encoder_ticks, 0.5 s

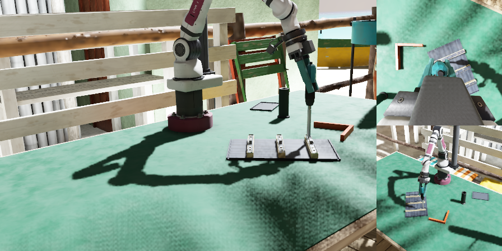R joints -16 22 108 -8 33 -8, 448 127 179, 36 10 -93, 27 -96 0, 27. Camera 1165 -850 396, -78 56 -26, 60 80 -5
1868,2293,3274,1952,2423,1957,27

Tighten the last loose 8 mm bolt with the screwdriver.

1868,2299,3277,1958,2410,1958,0
